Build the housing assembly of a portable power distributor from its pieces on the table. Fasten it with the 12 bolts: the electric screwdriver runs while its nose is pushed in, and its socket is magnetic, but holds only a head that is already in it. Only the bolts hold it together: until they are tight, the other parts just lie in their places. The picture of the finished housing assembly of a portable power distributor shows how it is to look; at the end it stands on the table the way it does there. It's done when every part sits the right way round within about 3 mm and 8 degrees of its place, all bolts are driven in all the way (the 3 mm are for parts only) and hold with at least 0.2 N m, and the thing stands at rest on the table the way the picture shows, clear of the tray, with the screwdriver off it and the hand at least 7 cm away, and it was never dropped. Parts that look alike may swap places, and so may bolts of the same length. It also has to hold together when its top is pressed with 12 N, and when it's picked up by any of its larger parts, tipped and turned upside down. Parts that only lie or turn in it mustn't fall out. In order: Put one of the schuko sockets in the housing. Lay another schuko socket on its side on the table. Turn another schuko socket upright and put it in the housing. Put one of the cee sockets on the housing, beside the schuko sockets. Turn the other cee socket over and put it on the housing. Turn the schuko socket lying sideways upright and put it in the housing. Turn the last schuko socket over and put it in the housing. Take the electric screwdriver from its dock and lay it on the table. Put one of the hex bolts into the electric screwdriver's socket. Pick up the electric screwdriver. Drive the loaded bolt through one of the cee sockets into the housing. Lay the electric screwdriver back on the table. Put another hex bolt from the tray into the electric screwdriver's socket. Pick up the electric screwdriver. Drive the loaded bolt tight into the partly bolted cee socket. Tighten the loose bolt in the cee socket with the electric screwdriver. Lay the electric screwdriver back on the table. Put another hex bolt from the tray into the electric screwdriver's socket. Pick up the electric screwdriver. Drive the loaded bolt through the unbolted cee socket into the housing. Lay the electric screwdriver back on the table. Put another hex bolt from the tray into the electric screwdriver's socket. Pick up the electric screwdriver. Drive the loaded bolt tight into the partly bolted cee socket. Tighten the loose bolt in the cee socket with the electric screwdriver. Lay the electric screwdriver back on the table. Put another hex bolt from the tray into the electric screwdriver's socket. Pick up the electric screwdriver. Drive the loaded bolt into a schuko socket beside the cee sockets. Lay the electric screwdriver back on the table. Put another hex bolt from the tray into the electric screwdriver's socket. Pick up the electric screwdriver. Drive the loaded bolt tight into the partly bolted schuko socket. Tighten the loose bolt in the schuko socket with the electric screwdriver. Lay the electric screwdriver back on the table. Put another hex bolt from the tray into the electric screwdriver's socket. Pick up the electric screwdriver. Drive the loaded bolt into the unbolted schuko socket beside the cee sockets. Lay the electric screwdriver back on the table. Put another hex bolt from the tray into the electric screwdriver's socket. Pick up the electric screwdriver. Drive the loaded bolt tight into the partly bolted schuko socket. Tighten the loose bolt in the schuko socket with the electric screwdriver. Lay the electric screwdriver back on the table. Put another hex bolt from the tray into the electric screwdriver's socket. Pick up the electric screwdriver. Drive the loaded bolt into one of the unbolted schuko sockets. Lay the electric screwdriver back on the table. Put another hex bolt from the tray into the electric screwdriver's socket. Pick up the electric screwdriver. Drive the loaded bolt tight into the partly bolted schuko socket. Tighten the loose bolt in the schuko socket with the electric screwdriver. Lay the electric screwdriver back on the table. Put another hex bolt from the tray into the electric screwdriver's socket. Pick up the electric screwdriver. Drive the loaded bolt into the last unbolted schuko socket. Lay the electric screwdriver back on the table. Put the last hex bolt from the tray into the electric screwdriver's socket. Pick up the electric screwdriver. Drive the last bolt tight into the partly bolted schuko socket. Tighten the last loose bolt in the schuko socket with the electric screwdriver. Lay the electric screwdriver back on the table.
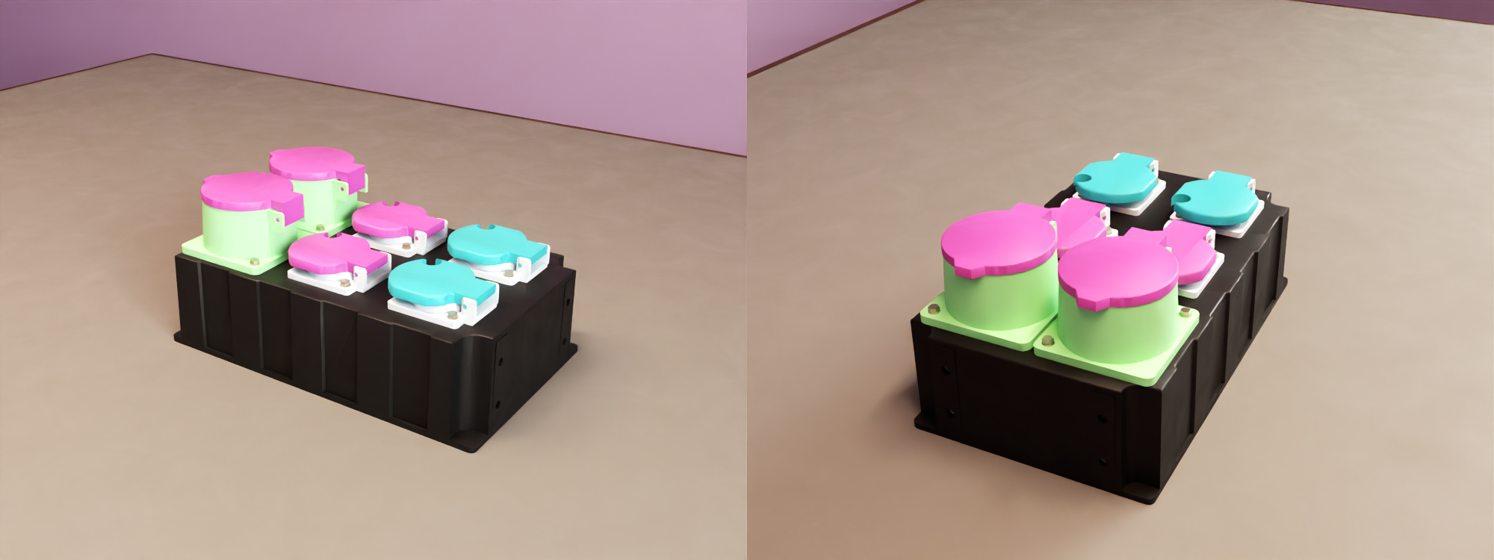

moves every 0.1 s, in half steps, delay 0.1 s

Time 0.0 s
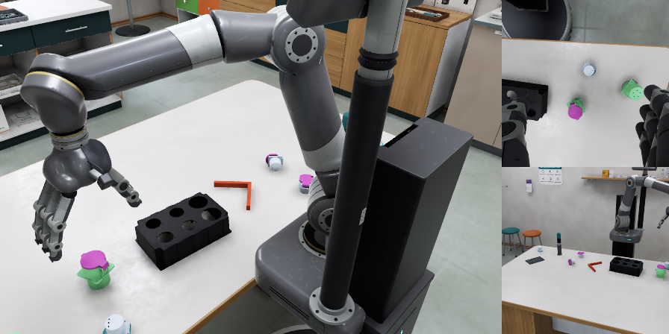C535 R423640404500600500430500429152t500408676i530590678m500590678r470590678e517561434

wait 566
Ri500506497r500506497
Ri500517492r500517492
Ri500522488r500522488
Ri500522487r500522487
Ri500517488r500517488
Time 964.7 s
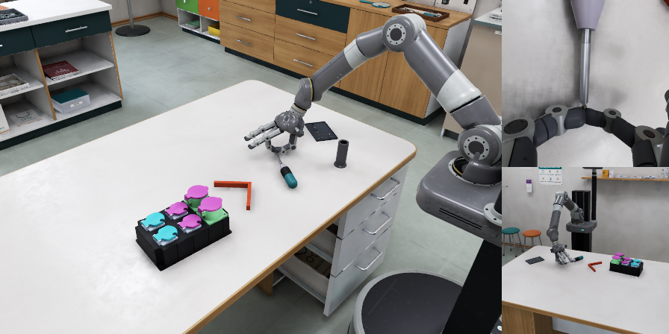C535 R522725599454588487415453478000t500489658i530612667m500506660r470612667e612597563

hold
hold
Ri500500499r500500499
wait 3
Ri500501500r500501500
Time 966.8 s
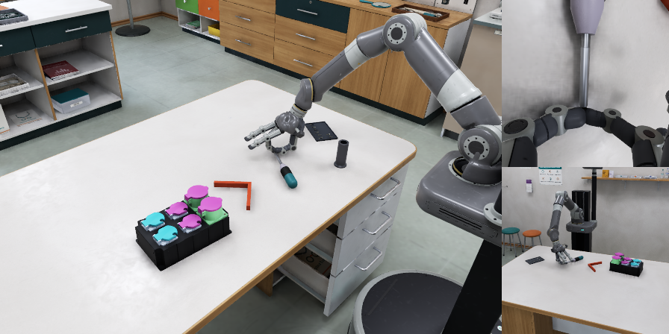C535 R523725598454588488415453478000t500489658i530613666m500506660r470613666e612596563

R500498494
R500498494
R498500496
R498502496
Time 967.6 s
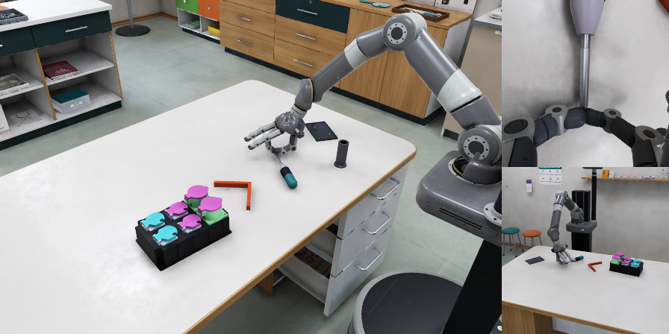C535 R522725597454588488415453478000t500489658i530613666m500507660r470613666e612596562

R499500502
R498500506
R498500509
R498500509
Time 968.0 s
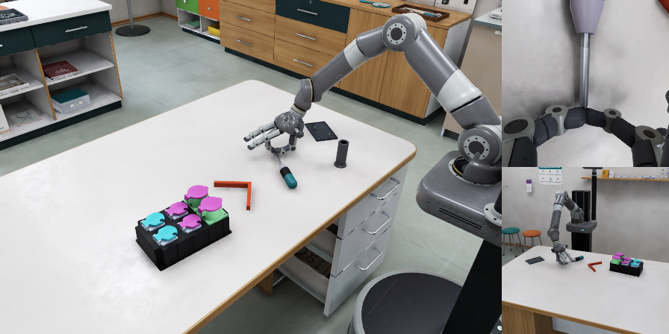C535 R522725597454588487415453478000t500489658i530613666m500507660r470613666e612597563

R499500507
R499500507
hold
hold
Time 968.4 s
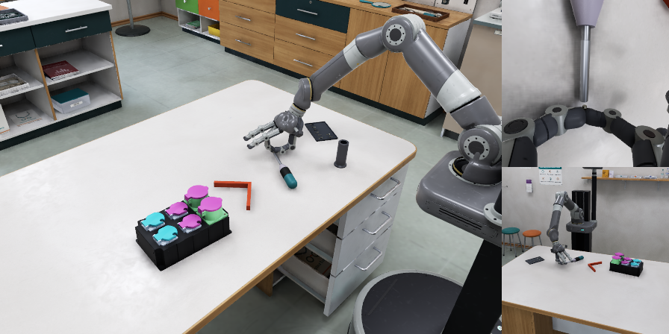C535 R522725599454588487415453478000t500489658i530613666m500507660r470613666e612597563

hold
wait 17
R500500497500498497500
R502498494504496493500
R504498493506496490500
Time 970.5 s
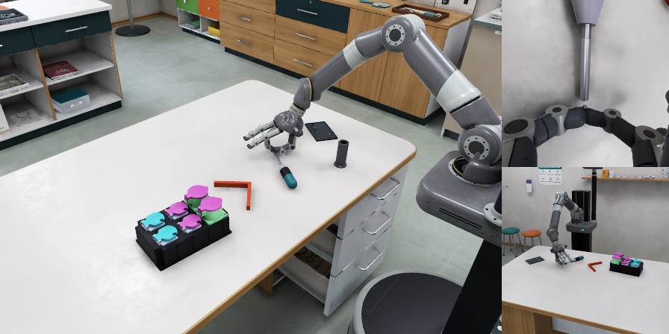C535 R522725599455588487415453478000t500489658i530613666m500507660r470613666e611598563

R503498490506496490500
R502498491505496491500
R501498493
R501500496
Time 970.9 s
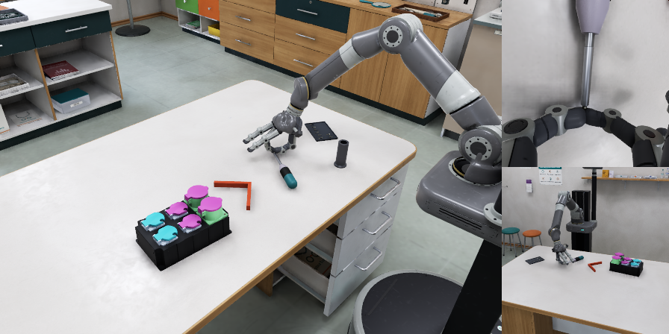C535 R522724597462592490412460473000t500489658i530613666m500507660r470613666e607596558

R501500496
R501500493497500503500
R501502493496500507500e514498512
R501500498497500510500
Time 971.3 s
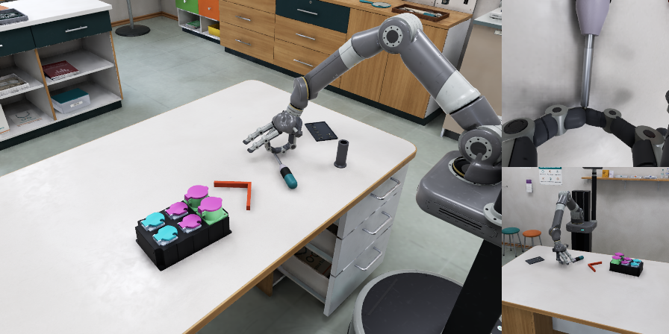C535 R523724596461591489413459473000t500489658i530613666m500507660r470613666e608596559

R502500501498500512500
R500500500498500509500
hold
hold
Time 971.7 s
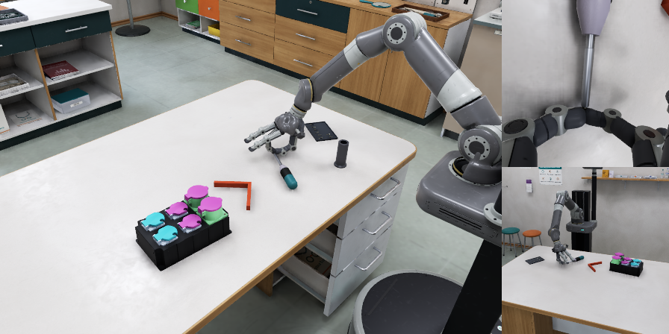C535 R523724596455588488416453474000t500489658i530613666m500507660r470613666e612596562

hold
R499498502
hold
R499498504
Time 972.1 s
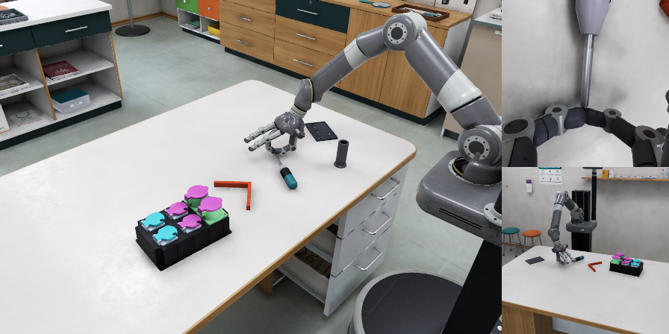C535 R522724596455588487416453474000t500489658i530613666m500507660r470613666e612596562

R499500507
R499500510
R498500509
R498498506
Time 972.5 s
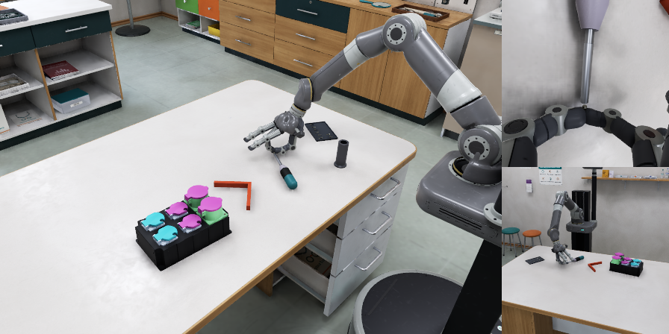C535 R522724597455588487416453474000t500489658i530613666m500507660r470613666e612596562

hold
hold
hold
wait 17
R501502498501500496500
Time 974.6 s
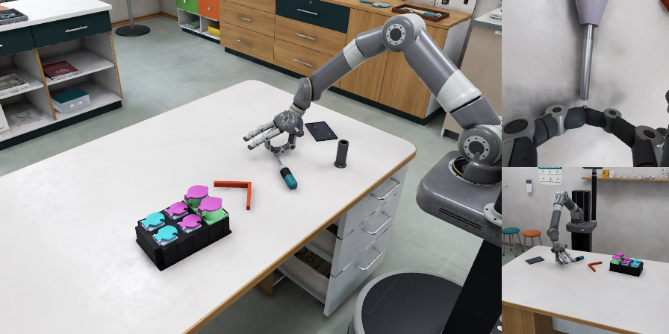C535 R522724598455588487416453474000t500489658i530613666m500507660r470613666e611597562

R501504496503502490500
R499502492504502485500
R501502490503502487500
R501500493
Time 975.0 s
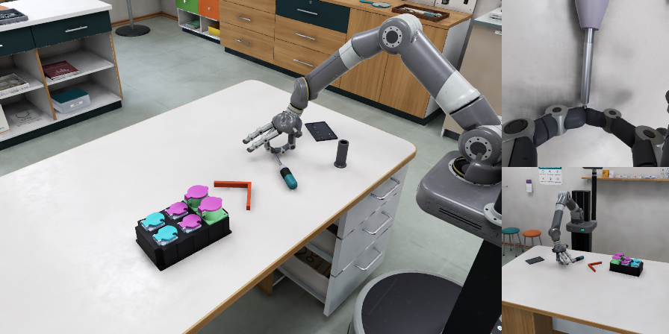C535 R522725597461592490412460474000t500489658i530613666m500507660r470613666e608596558

R502500494503500497500
R502500494501500498500
R501500493
R501500496501500493500
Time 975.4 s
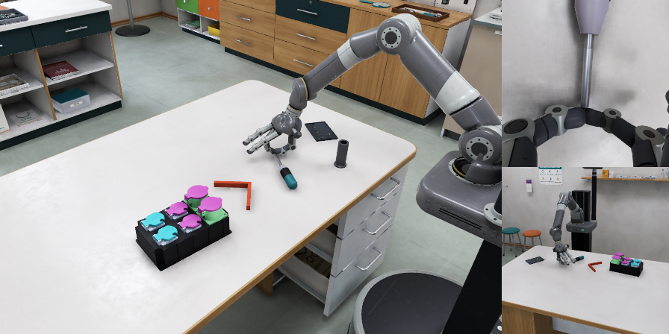C535 R522725596463593491411462474000t500489658i530613666m500507660r470613666e606596556

R500500494503500487500
R497502495504500483500
R498502496504500483500
R498500499503500487500
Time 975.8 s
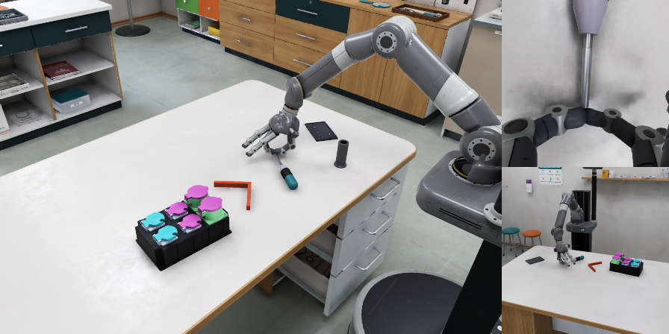C535 R522725595473596493408472473000t500489658i530613666m500507660r470613666e601597551

hold
R500500503
R502500504
R500498506
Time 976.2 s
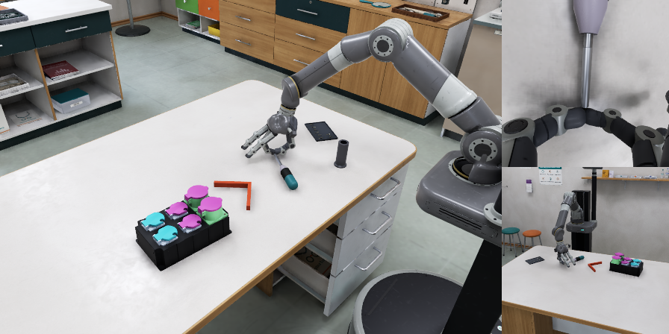C535 R522725596477597494407476473000t500489658i530613666m500507660r470613666e599598549

R499498507
R499498510
R499500507
R499500504
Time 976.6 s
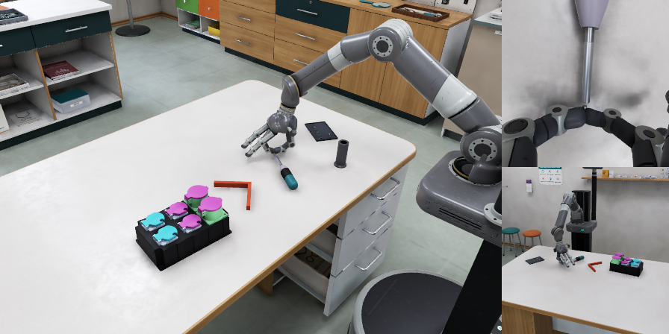C535 R522725597477597494407476473000t500489658i530613666m500507660r470613666e598599550

hold
hold
R500498500
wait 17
R501500498499498507500
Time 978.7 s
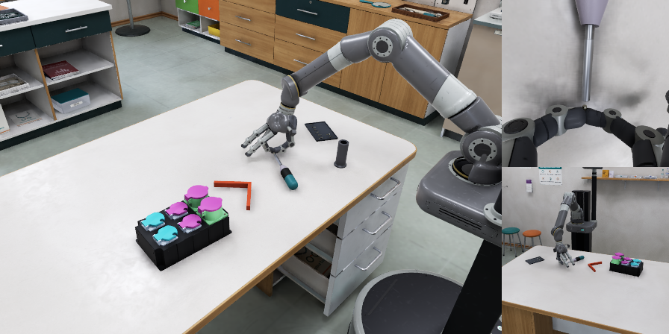C535 R522725597477597494407476473000t500489658i530613666m500507660r470613666e598599550

R502498494497496513500
R504498493496496515500
R502498491495498512500
R502500491498498506500
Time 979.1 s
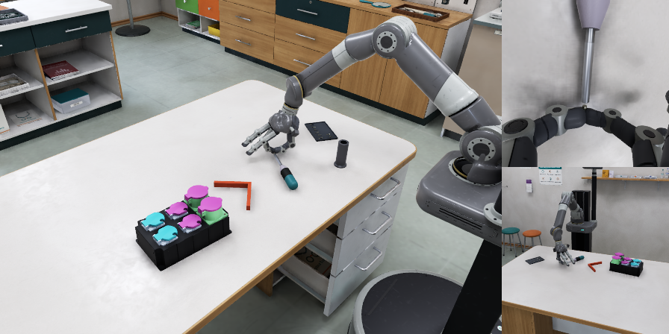C535 R522725596469594491410467472000t500489658i530613666m500507660r470613666e604596554

R501500493
R501500493
R502500494499500502500
R503500497498500509500
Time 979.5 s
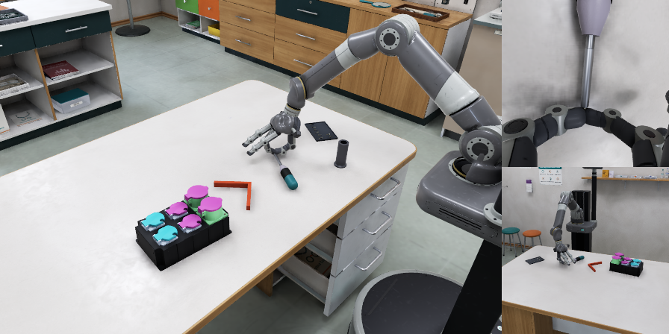C535 R522725595467594490411466471000t500489658i530613666m500507660r470613666e605596554

R502500501496500515500e525496523
R503500500494500516500
R501500498496500517500
hold
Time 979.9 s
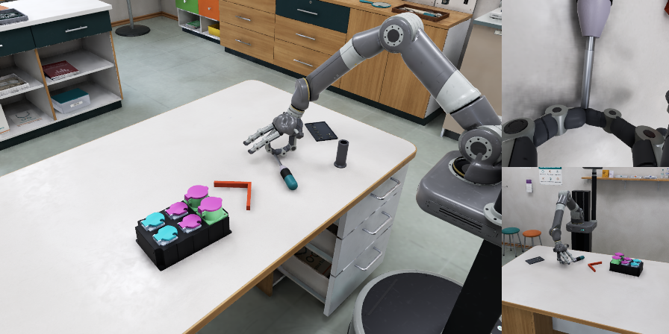C535 R523725594458590488415456472000t500489658i530613666m500507660r470613666e611595560

hold
R499500502
R499498504
R501500508
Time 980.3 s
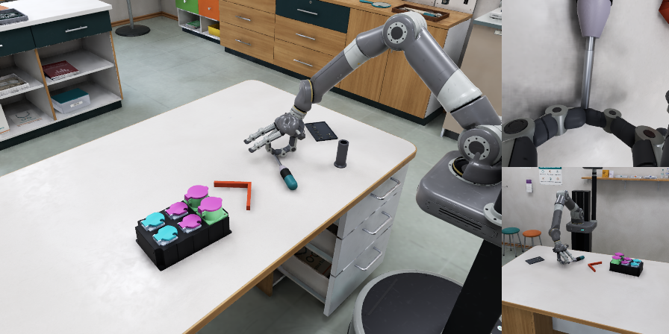C535 R522725594455588487416453472000t500489658i530613666m500507660r470613666e611595561

R499500510
R499500510
R498500509
hold
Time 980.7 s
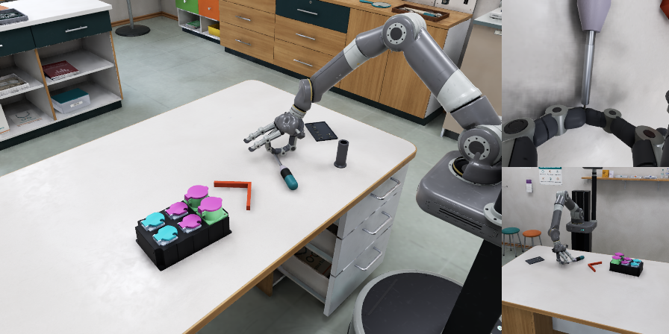C535 R522725596455588487416453473000t500490658i530613666m500506660r470613666e611596562

Rm500497498
Rm500497498
hold
hold
Rt500501500
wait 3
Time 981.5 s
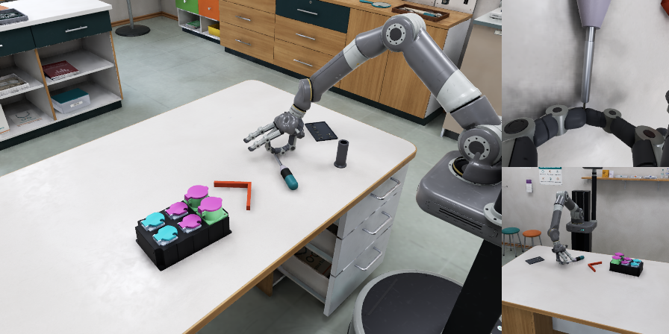C535 R522725597455588487416453473000t500490658i530613666m500507660r470613666e611596562

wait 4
Rt500499500i500504497m500501499r500504497
Rt500495500i500509493m500506500r500509493
Rt500493500i500511491m500508500r500511491
hold
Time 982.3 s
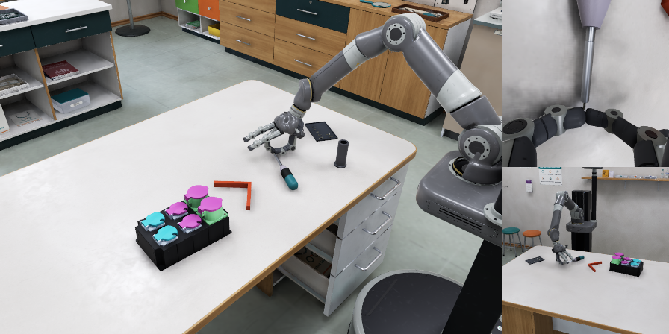C535 R522725596455588487416453473000t500488658i530618662m500510660r470618662e611596562

Ri500505496r500505496
hold
hold
R500498500
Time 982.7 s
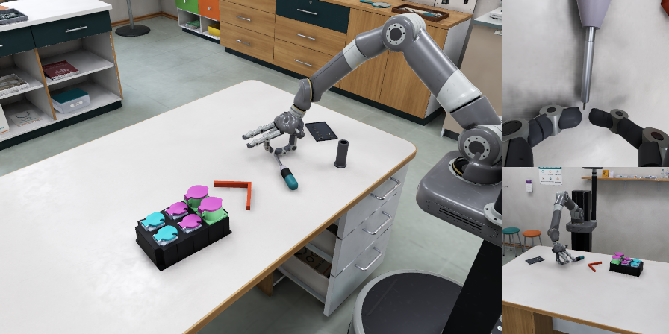C535 R522725596455588487416453473008t500483658i530625656m500515660r470625656e611596562

R499492502
R497480503
R499464504
R500454503
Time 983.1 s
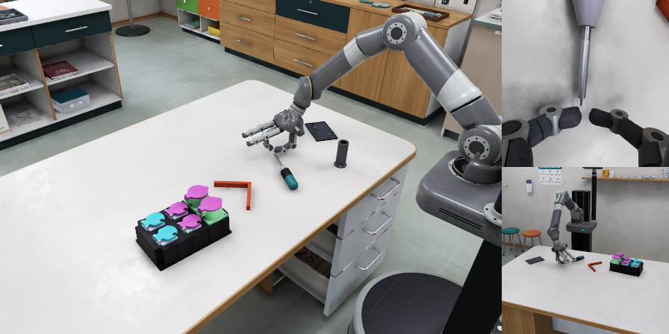C535 R522722597455588487416453473009t500483658i530625657m500515660r470625657e611595561

R500458500
R500468497
hold
R500496500
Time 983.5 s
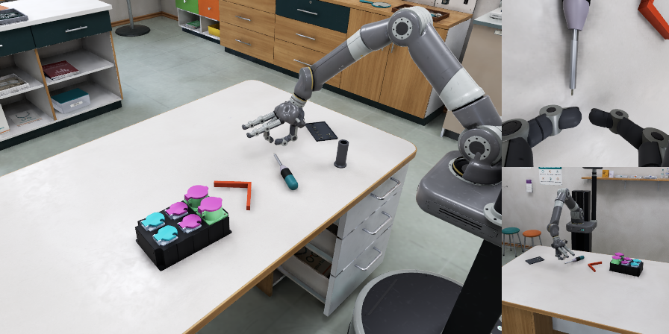C535 R522713597455588487416453473009t500483658i530625657m500515660r470625657e614591558

hold
hold
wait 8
Rt500496504i500498502m500504503r500497502
Rt500479516i500489509m500521515r500489509
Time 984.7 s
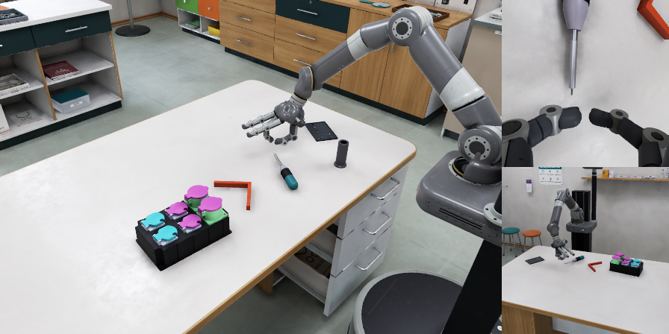C535 R522713597455588487416453473009t500483658i530625657m500515660r470625657e613591558

Rt500454522i500481514m500549521r500478515
Rt500437515i500473517m500565514r500473517
Rt500446504i500478512m500548503r500476513
Ri500484508
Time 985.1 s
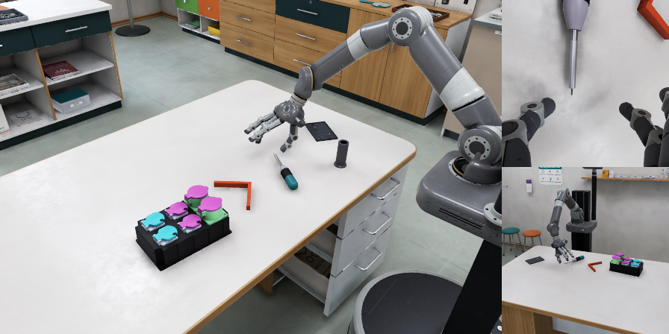C535 R522713597455588487416453473130t500425680i530599675m500578681r470597675e613591558

Rt500482496m500512497
Rm500508498
Rt500496498
Rt500499499
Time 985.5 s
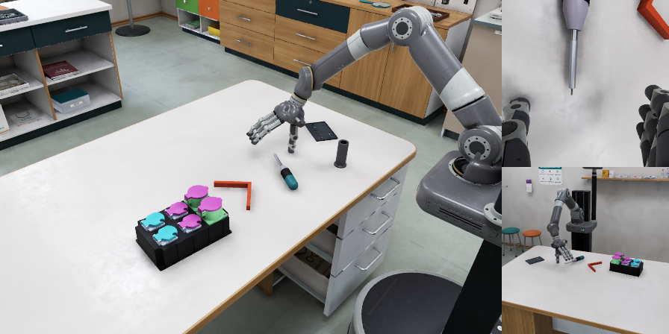C535 R522713597455588487416453473152t500408677i530591678m500590678r470591678e613591558

hold
hold
R500496497t500508500i500491500m500492500r500491500
R501492493t500512500i500488500m500488500r500488500
R505488481502500494500t500511500i500490500m500489500r500489500
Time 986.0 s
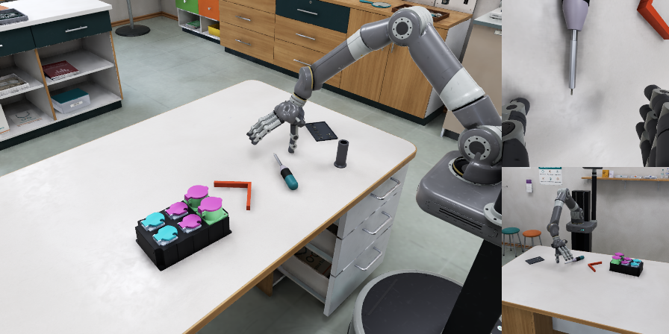C535 R522713597455588487416453473152t500409676i530588679m500588678r470588679e614590558

R511486465503502487500t500509499i500490499m500489499r500489499
R514486446504502483500t500507500i500490500m500489500r500489500
R518490432505500478500t500507500i500490500m500489500r500489500
R520492426508500475500t500507500i500489500m500488500r500488500
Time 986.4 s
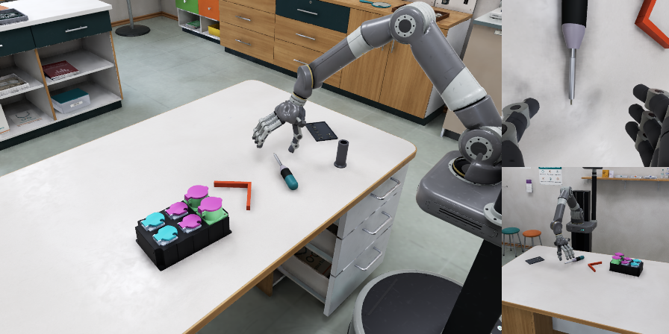C535 R525710588464593490412462472123t500424676i530571678m500570678r470570678e611584546

R521494419507502472500t500507500i500489500m500488500r500489500
R521498416509502471500t500507500i500489500m500488500r500489500
R519502415509502471500t500508499i500489500m500488500r500488500
R517504420507502472500t500509499i500489500m500488500r500488500
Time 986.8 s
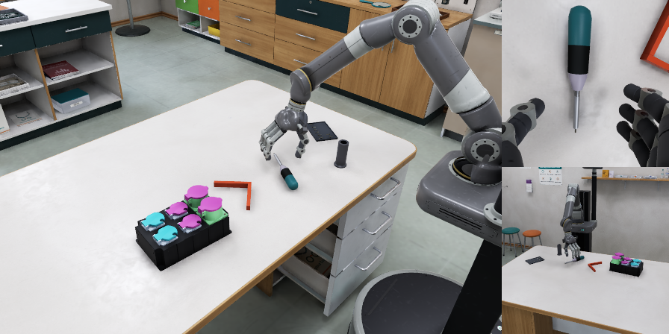C535 R530710570482598495406482472101t500431677i530558678m500556678r470557678e606580529

R517504430506502477500t500510500i500489500m500488500r500488500e477502437
R515502448504500483500t500511500i500488500m500488500r500488500
R511500465503500487500t500511500i500488500m500495500r500495500
R508500484502500491500t500510500i500495500m500495500r500495500
